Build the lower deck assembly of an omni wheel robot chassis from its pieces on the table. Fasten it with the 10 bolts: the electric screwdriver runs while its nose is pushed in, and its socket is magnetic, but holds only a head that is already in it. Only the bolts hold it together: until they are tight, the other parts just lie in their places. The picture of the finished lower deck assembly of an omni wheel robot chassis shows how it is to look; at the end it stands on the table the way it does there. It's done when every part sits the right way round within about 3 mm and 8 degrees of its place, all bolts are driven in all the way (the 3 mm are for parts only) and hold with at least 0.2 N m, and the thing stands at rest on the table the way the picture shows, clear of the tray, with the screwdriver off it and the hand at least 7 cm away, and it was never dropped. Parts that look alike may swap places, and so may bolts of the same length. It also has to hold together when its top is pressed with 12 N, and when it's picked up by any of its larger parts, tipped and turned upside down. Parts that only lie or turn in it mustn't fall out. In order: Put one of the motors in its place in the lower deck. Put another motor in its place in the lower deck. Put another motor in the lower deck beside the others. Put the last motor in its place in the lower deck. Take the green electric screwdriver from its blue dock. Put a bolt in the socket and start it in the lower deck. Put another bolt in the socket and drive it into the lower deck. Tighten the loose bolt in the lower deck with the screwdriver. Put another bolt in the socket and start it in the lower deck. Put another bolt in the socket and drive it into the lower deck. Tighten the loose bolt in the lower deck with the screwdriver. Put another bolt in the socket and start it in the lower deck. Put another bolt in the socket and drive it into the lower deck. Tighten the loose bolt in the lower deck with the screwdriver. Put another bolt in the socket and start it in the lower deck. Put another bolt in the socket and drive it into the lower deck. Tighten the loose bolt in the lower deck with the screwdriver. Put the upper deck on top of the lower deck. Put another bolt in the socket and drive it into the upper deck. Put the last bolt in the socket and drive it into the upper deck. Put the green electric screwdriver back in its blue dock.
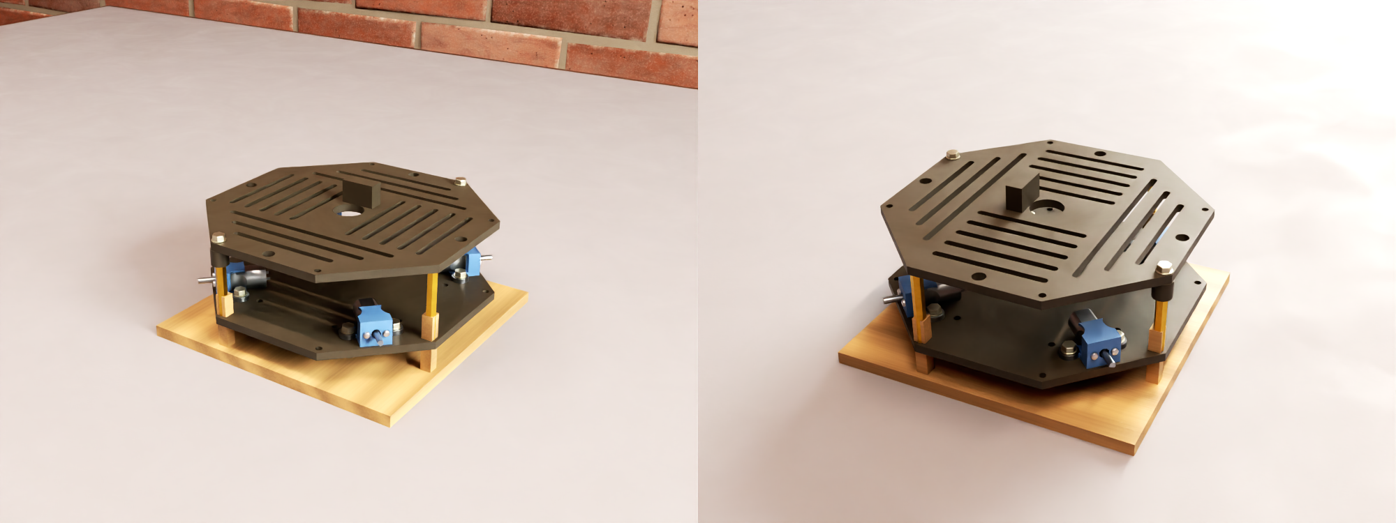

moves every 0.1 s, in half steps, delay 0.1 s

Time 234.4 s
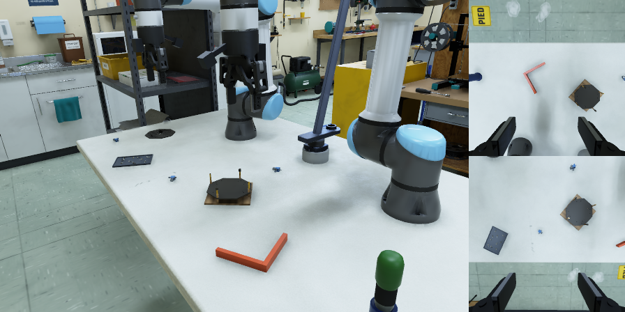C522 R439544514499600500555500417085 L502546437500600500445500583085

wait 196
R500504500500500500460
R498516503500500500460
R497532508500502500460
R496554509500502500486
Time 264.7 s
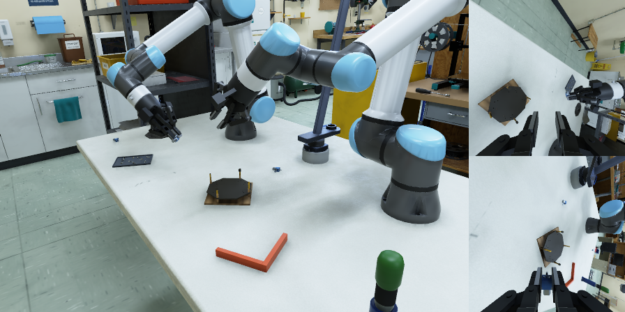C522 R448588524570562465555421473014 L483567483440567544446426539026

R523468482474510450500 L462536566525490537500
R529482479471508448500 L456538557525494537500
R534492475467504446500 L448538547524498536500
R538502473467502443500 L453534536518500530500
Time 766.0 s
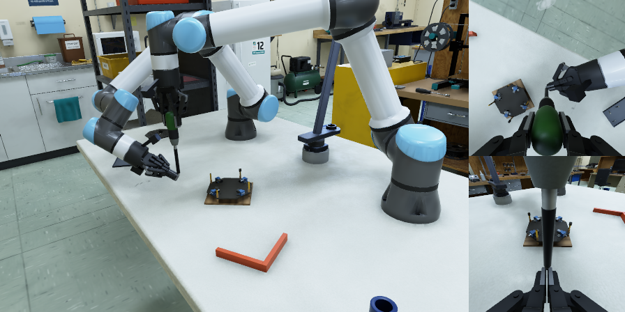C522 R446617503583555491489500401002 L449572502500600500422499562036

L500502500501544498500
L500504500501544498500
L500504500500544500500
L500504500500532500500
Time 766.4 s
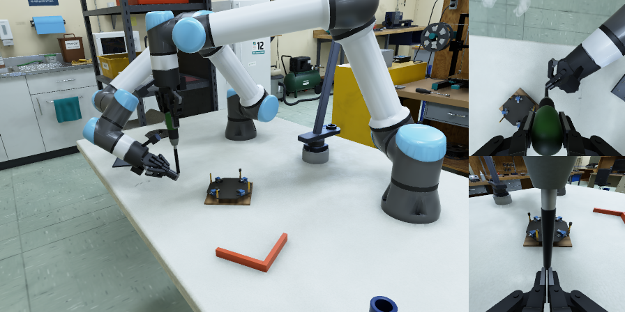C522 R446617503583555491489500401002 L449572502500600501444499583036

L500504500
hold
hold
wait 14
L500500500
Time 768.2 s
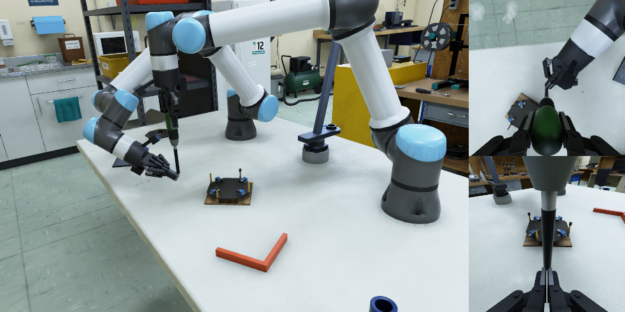C522 R446617503583555491489500401001 L449572502500600501453499588036

L500498500
hold
L500502500500490500500
L500502500500472500500
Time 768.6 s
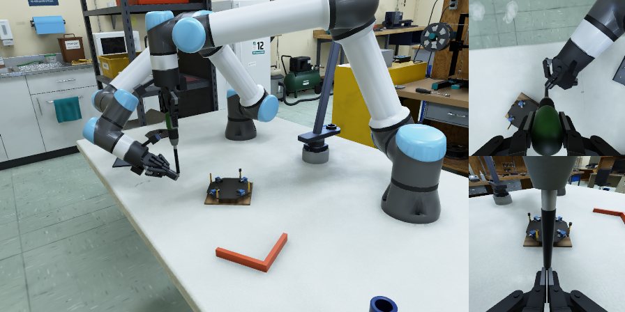C522 R446617503583555491489500401001 L449572502500600501450499587036

L500502500500460500500
L500502500500456500500
L499502502500454500500
L499502502500454500500
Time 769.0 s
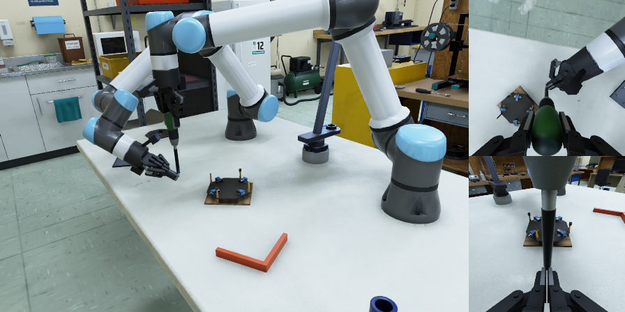C522 R446617503583555491489500401002 L449572502500600501425500566036

L500502500500454500500
L500502500500454500500
L500502500500454500500
L500502500500456500500
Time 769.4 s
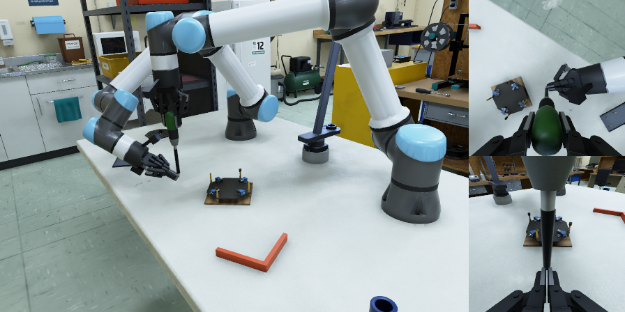C522 R446617503583555491489500401002 L449572502500600501407500536036

L500502500500456500500
L500500500500454500500
L500498500500454500500
L500498500500456500500
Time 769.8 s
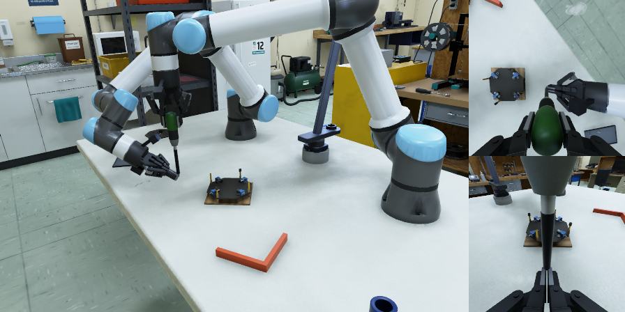C522 R446617503583555491489500401002 L449573502500600500400500502036

L500500500500456500500
L500500500500454500500
L500500500500456500500
L500500500500456500500
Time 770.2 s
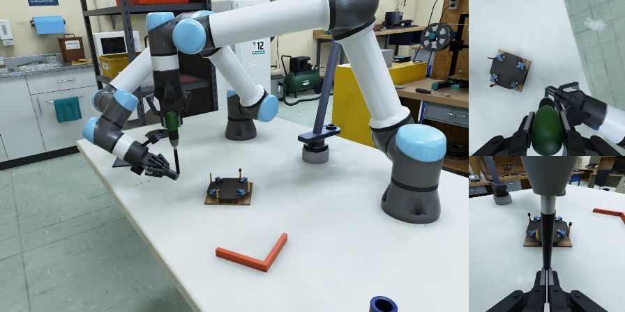C522 R446617503583555491489500401001 L449573502500600500405500468036

L500500500500464500500
L500500500500482500500
hold
hold
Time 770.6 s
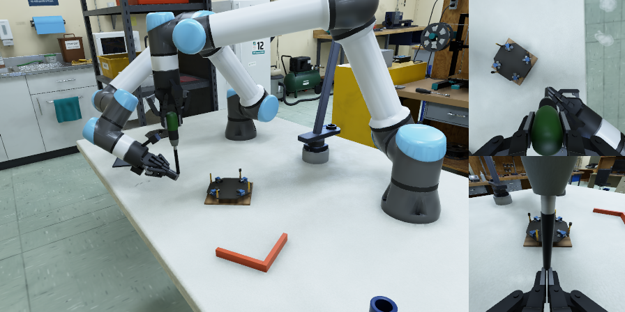C522 R446617503583555491489500401002 L449573502500600500412500453036

hold
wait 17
R500500500500500500514
hold
R500500500500500500489 L500498500
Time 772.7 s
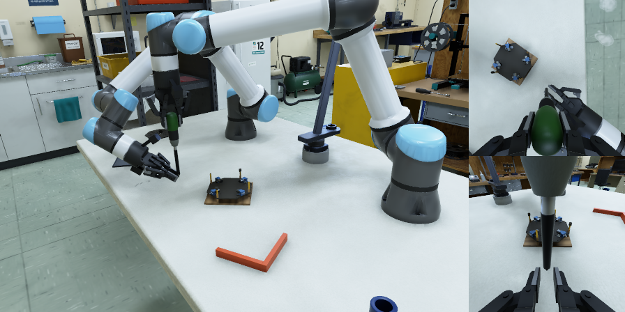C522 R446617503583555491489500401020 L449573502500600500412500453036

L500486500
L504474498500502500500
L517476493500512500500
R501500498 L536488486500524500500
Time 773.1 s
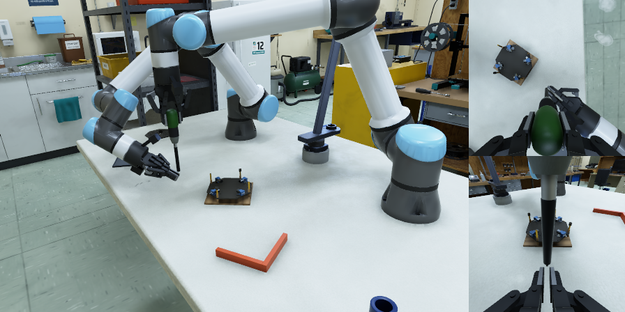C522 R446617503583555491489500401008 L451569501500600500410500456036

R511498495501494498500 L558496480500538500500
R525496488503486495500 L575500472498550499500
R545496478505476493500 L589502467498558499500
R562496470505466489500 L594504466500562500500
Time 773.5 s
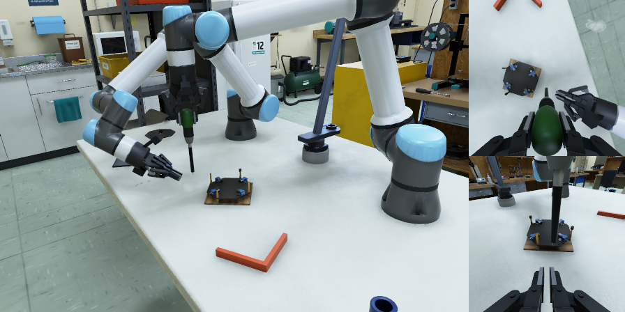C522 R451616500585553501500502400008 L467570496500600500400500491036

R577496470505462489500 L594506466500562500500
R585502476507466490500 L594508466498562499500
R585508493505478493500 L588504468498558499500
R581518510 L581506471499554497500
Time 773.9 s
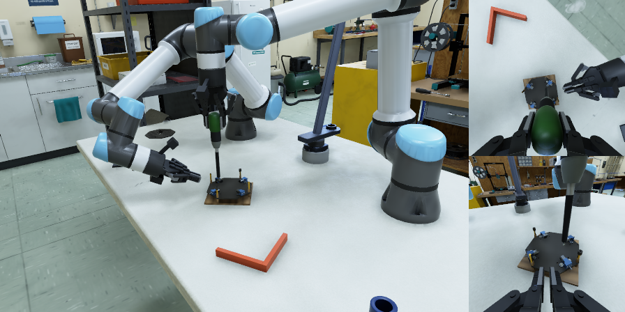C522 R469616496586546523523505403008 L487572488499600500407499537036

R563522515 L561516479499540497500
R547528513 L539528486498524499500
R526524508 L517534493498512499500
R512518504 L504532498500504500500
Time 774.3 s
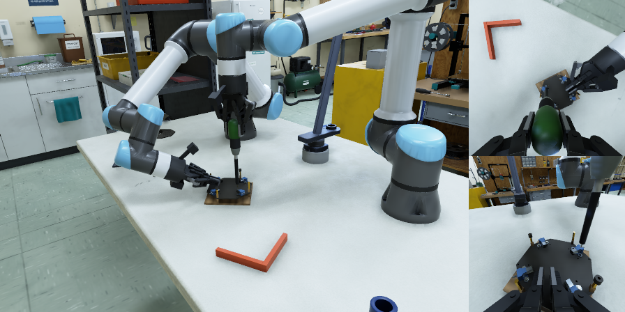C522 R480622498586546523524505403008 L497577485499600500418499557036

R504516501 L500518500
R504514501 L500504500
R504514501
hold
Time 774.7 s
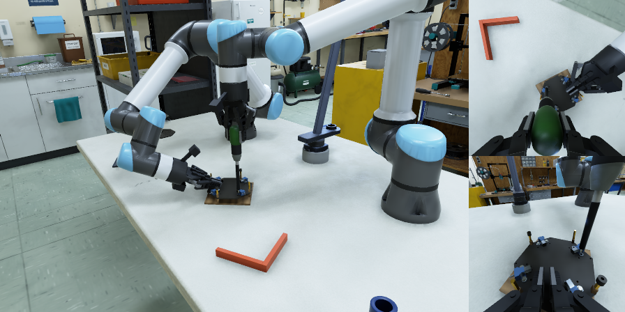C522 R480623498586546523524504403007 L497580485500600500418499557036

hold
hold
R503514502
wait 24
L498500499
hold
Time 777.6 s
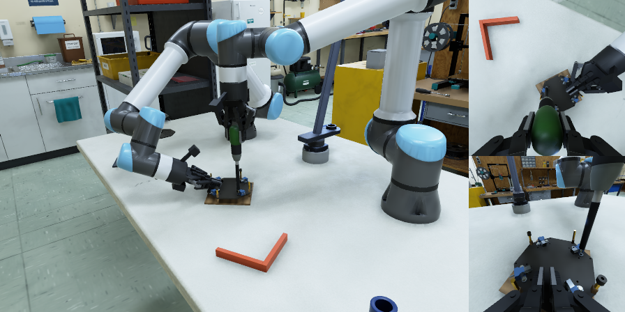C522 R480623498586545523523504403007 L497580485500600500418499557036

L500502497
L501504498
L500506500
L500504500
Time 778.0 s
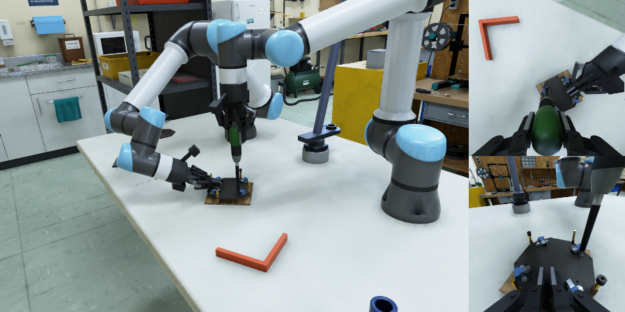C522 R480623498586545523523504403008 L497581484500600500418499557036

L500502500
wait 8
L500504500
hold
L500504500
hold
hold
hold
hold
hold
L498504499
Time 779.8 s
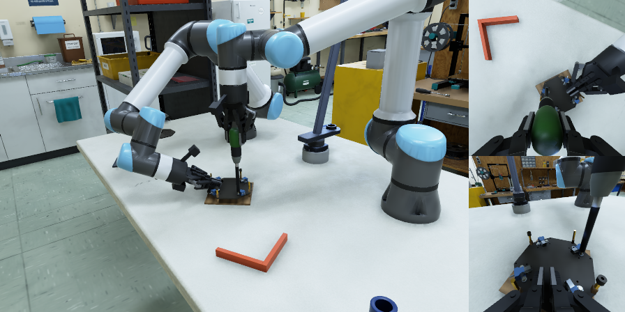C522 R480623498586545523523504403007 L497582484500600500418499557036

L498502496
L500502497
L503502500
hold
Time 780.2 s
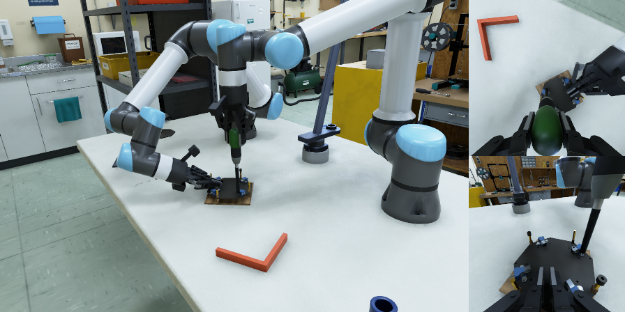C522 R480623498586545523523504403007 L497582484500600500418499557036

L503498502
hold
L500498503
L498498503
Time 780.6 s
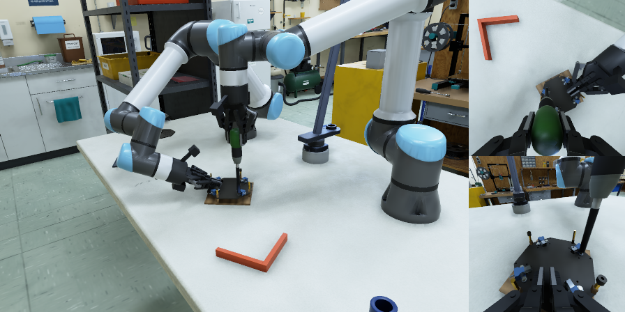C522 R480623498586545523523504403007 L497582484499600500418499557036

L496498502
L496500499
L497500498
L500498497
